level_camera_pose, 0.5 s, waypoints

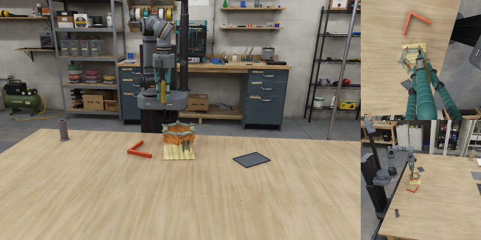R -75 321 1237, -1 100 -3, -67 1 74, 30. Base. Camera 595, 0 33 94, 100 0 0
R481580559499600497433501574030 B500500500

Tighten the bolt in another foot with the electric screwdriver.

R481582559499600498433501575020
